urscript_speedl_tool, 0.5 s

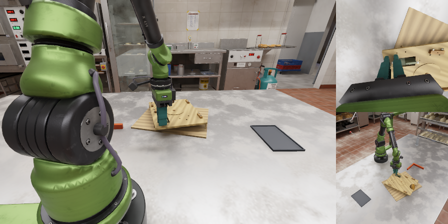R -25 264 488, 0 100 0, -25 0 97, 13. Camera 314, -1 43 90, 100 1 0

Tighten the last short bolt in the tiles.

speedl(in_tool([-0.004, -0.004, -0.002, 0.00, 0.00, -0.46]), a=5)
rq_move(220)
